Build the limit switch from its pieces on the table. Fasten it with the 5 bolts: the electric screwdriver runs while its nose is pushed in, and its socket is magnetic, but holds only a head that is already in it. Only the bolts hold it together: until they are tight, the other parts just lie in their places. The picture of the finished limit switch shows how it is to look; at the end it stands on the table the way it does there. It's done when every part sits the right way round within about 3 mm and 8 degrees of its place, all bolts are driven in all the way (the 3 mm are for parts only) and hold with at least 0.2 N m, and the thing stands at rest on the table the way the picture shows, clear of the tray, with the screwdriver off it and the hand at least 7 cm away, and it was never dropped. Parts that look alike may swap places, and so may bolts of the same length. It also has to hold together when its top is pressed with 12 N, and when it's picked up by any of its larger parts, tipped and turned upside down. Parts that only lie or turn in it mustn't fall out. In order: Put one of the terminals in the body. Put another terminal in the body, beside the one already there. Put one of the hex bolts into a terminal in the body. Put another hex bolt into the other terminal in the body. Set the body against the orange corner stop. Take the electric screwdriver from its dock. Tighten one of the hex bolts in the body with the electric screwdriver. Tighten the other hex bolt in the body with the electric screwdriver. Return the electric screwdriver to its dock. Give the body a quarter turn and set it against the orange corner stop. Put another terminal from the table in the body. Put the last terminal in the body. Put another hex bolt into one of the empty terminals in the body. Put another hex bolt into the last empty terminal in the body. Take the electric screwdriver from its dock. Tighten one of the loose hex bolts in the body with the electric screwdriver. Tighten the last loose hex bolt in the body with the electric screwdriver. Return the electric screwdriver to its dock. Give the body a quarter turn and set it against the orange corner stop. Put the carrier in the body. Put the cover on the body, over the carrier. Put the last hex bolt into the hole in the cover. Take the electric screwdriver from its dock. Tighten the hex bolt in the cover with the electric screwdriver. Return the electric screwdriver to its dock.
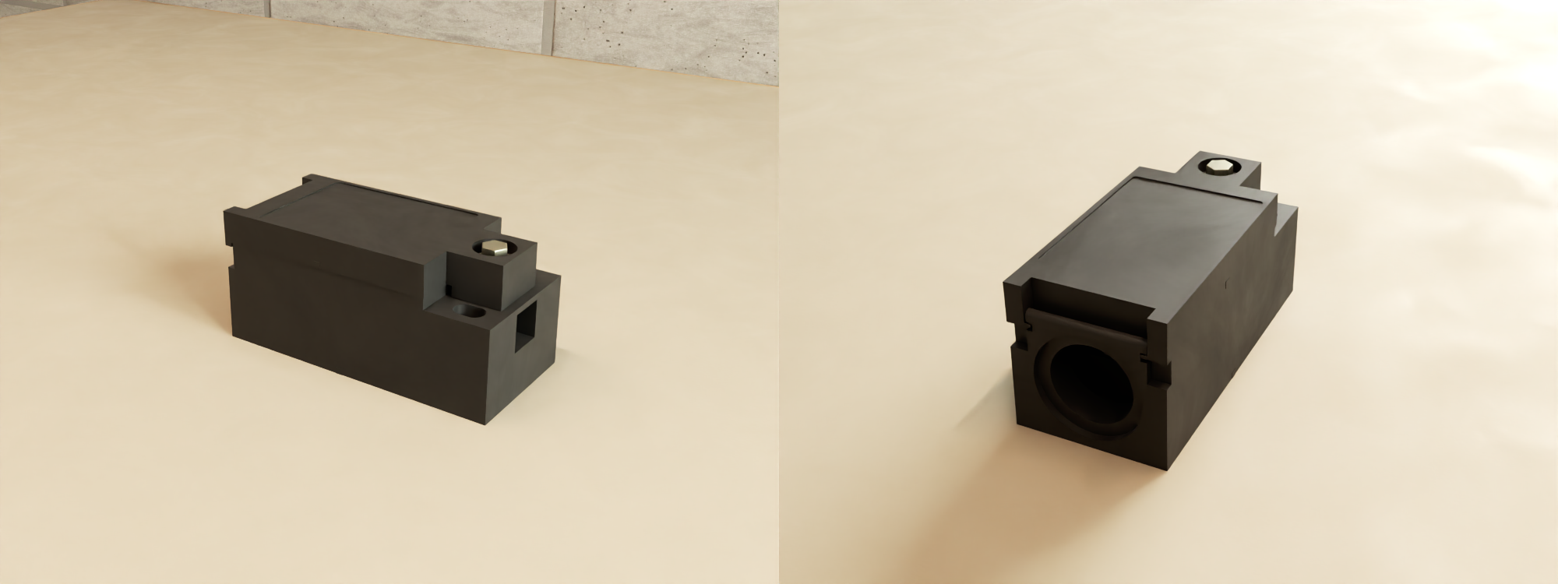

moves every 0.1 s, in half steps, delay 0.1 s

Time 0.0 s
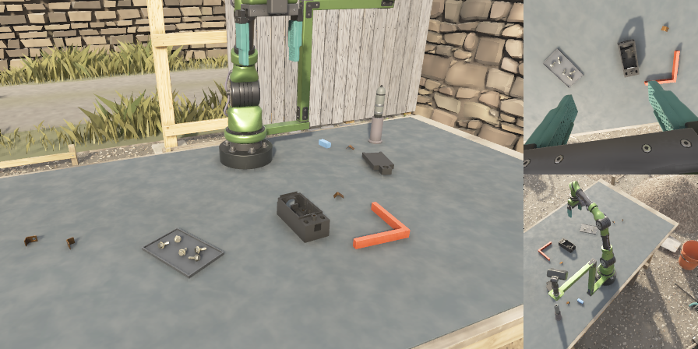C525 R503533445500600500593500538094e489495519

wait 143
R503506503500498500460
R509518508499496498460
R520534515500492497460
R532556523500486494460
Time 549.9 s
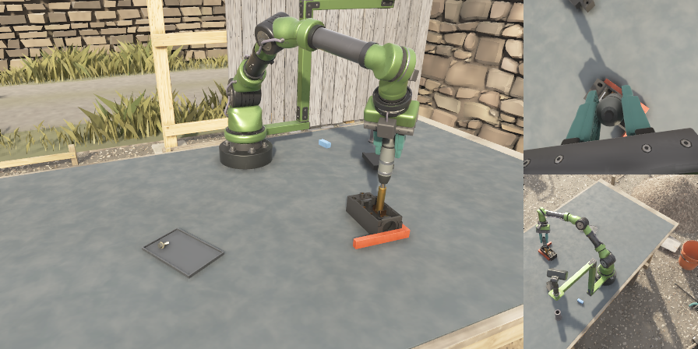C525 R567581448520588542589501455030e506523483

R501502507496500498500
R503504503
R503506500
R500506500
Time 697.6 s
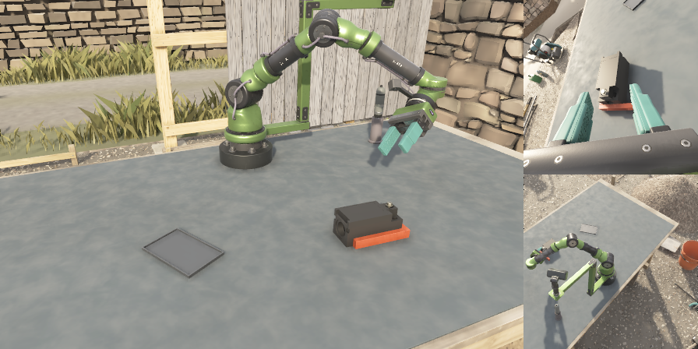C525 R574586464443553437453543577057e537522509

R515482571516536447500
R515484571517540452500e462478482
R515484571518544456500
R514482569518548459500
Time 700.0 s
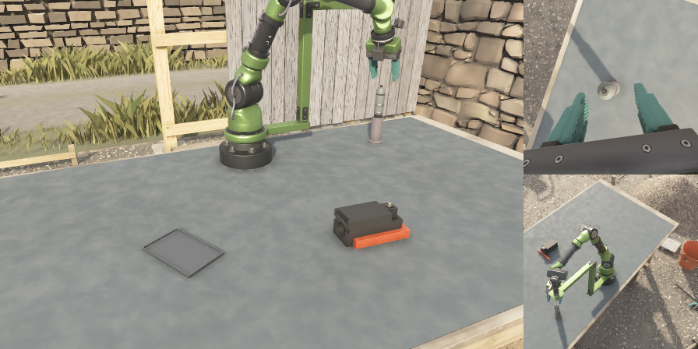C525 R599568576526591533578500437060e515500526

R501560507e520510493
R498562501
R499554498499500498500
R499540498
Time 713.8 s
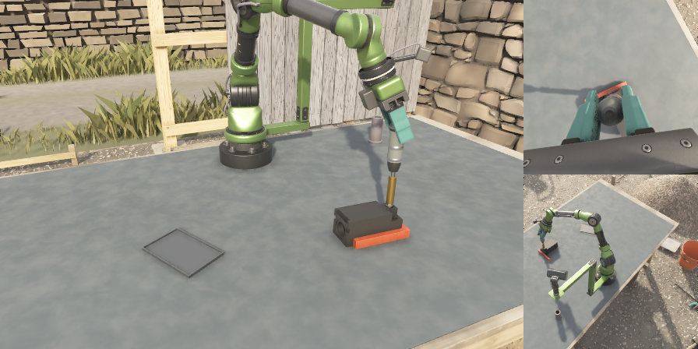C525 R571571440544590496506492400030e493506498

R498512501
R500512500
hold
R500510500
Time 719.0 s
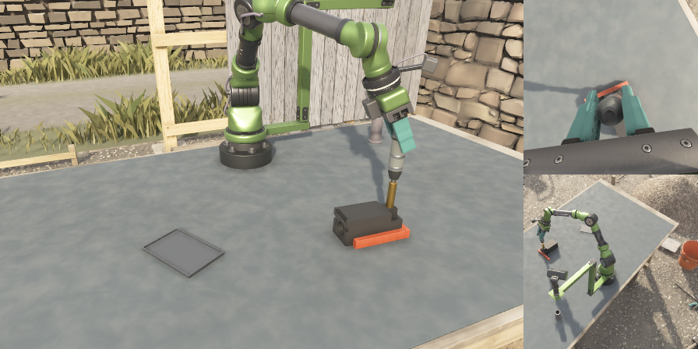C525 R571574437543590503508500400030e495510492

hold
R504510499
hold
hold
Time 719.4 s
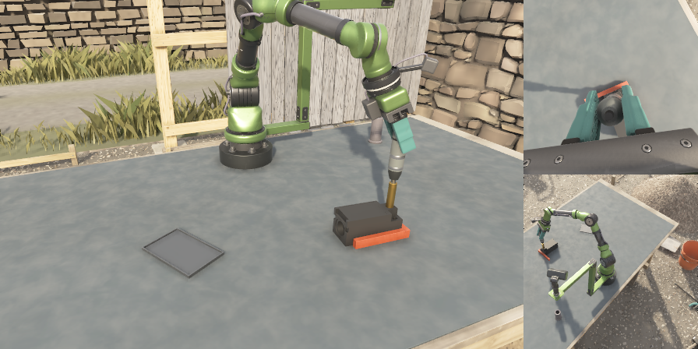C525 R571574437543590503508500400030e495510492

hold
hold
R506506500
R504506502
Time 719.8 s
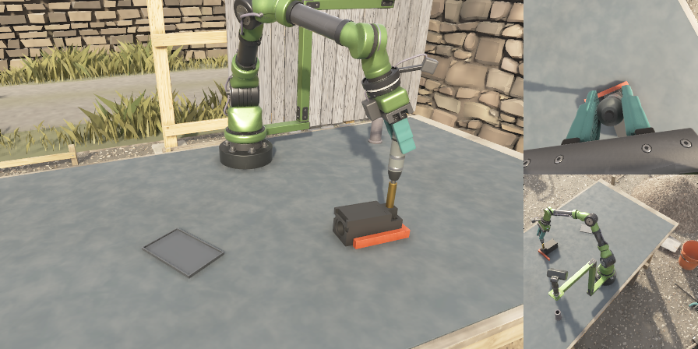C525 R571574437543590503508500400030e495510492

R505504503502500496500
R504502502502500496500
R505500503
R505498503
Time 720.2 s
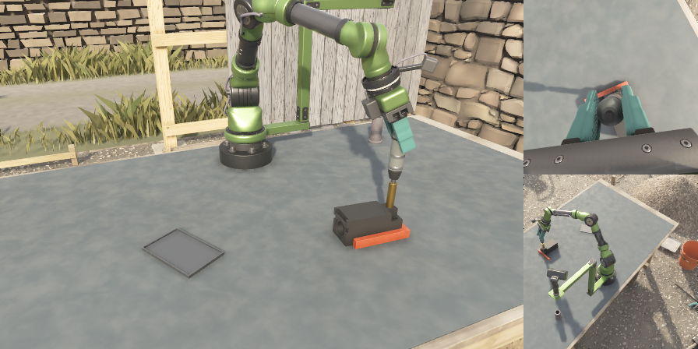C525 R571574437543590503508500400030e495510492

R505498503
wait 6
R504498502
R504496502
hold
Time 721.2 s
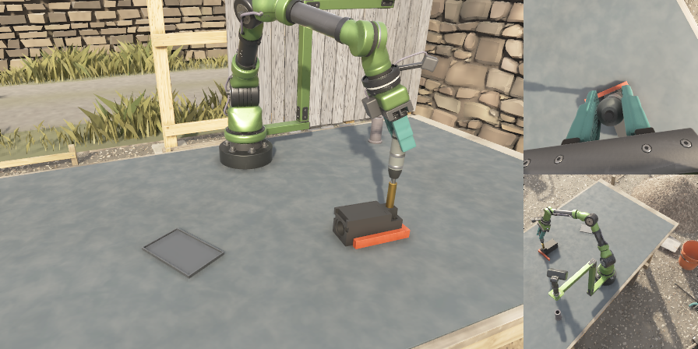C525 R571573437543590503508500400030e495510493

R505494503
hold
hold
R504492502
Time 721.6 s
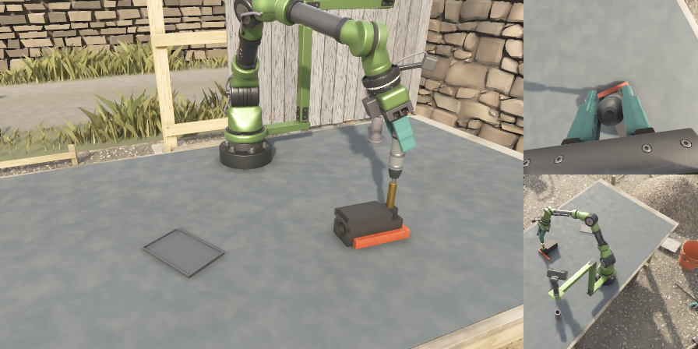C525 R571573437543590503508500400030e495510493

hold
R504490502
hold
hold
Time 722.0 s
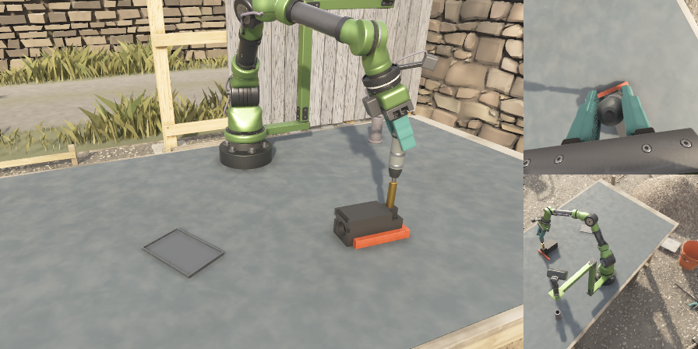C525 R571573437543590503508500400030e495510493

R504492502
hold
hold
R499498498
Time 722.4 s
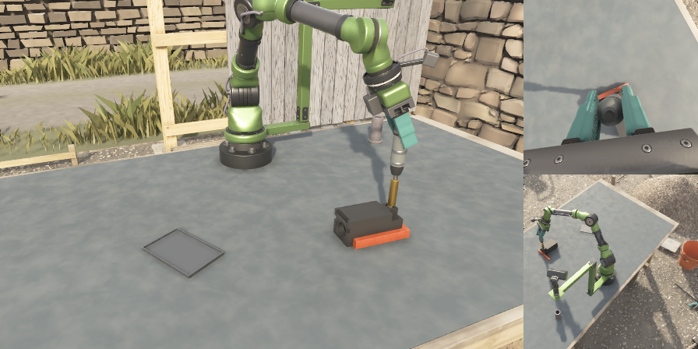C525 R572572438544590504508500400030e495510493

hold
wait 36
R497498500
R496498498498500501500
hold
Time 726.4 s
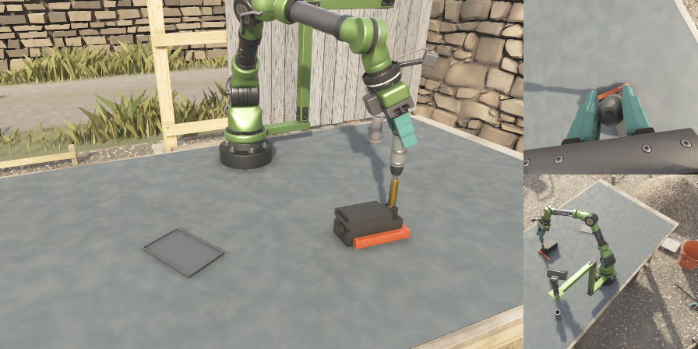C525 R572572438545589504508500400030e495510493

R499498498
R499492498
R498484501
R501472507498498501500
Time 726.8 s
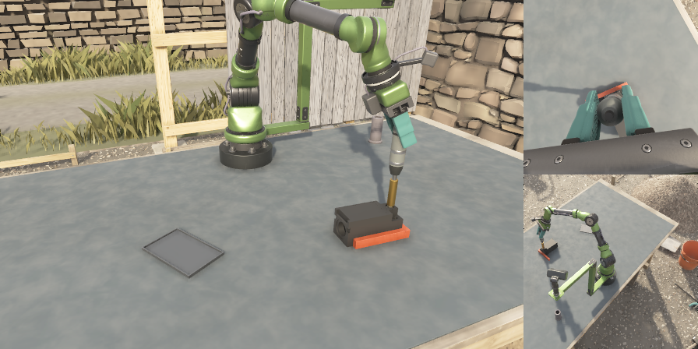C525 R571571437544590503508500400030e495510493

R505464522498496501500
R512460552501494502500e493478529
R519462581501492502500
R520468593500490503500
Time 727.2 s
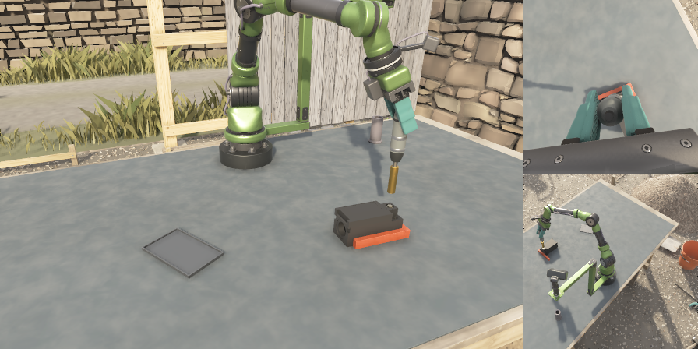C525 R573564443543590504511499401030e494507497

R521476600498488501500
R522484604500486500500
R521490605501486502500
R520490608500484503500
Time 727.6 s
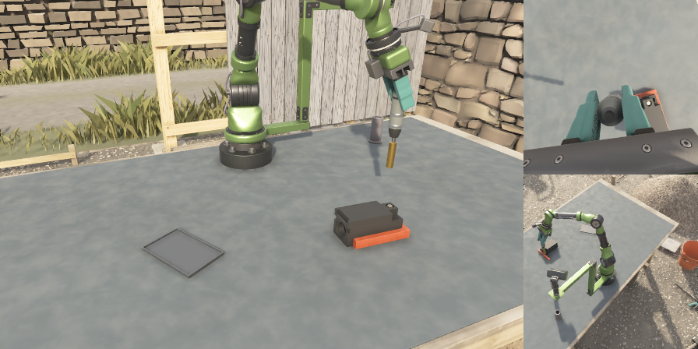C525 R577559464542590507519499402030e493499510

R521486605500484503500
R521486605501484502500
R521486605501484502500
R524486603500482500500
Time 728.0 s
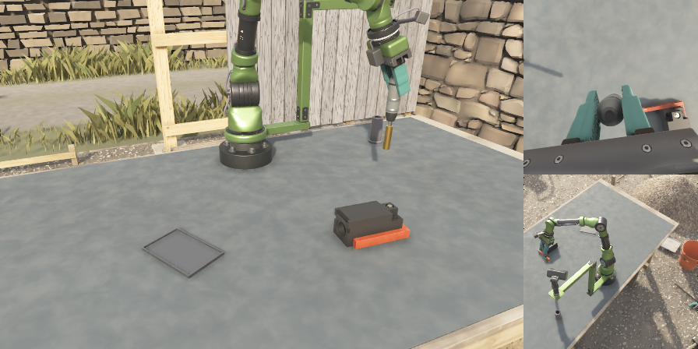C525 R582557487539591512530499405030e494495522

R524486603500482500500
R522486601500482500500
R521486603502482499500
R518490602502482499500
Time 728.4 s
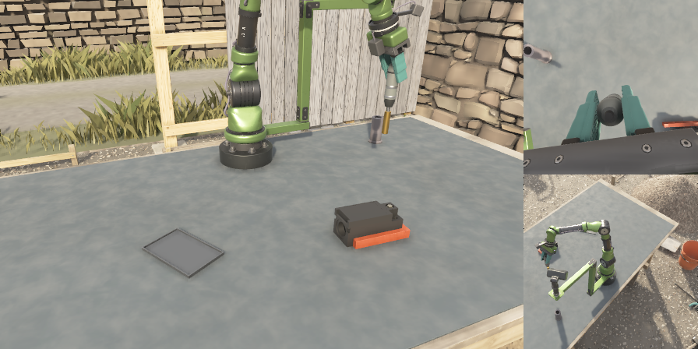C525 R587554510537591517543499410030e494493530

R518494605500482500500
R519496607500484500500
R519496604502484499500
R519496604502484499500e516504484
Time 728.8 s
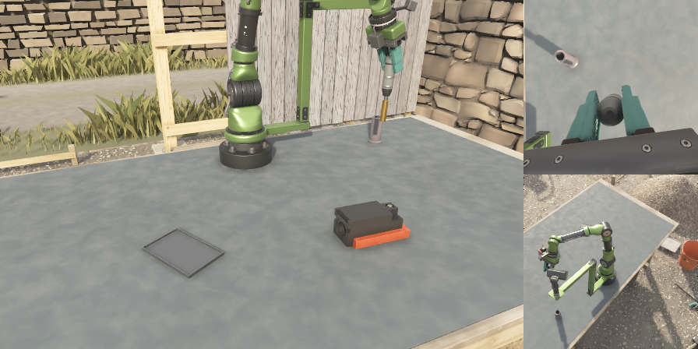C525 R591553533535591522554499416030e494493534

R521498605502484499500
R522500604502486499500
R522504604502488499500
R522508604502488499500
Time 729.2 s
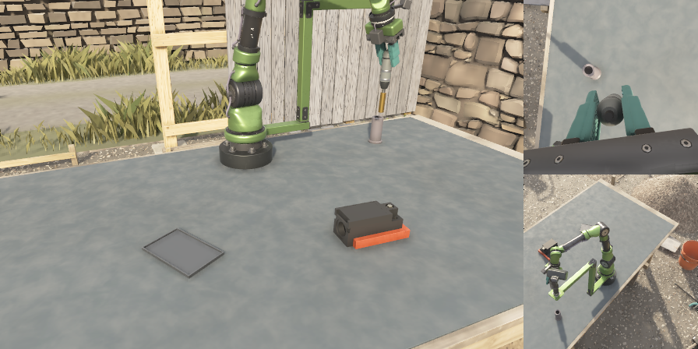C525 R595553556533591526563499423030e499494530

R521512597502490499500
R516522578502492499500
R511530553502494499500
R506532526
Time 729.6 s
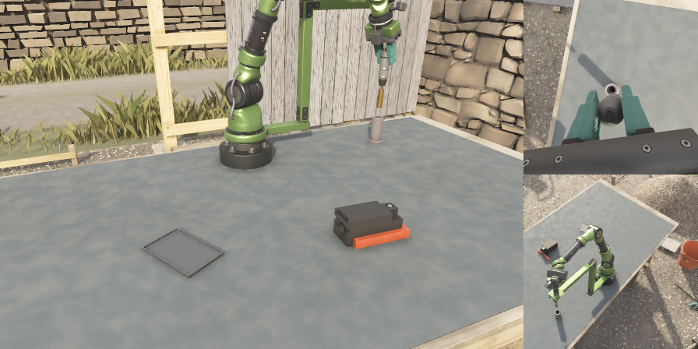C525 R599556576531590529569500428030e510497529

R502528509
R500516500
hold
hold
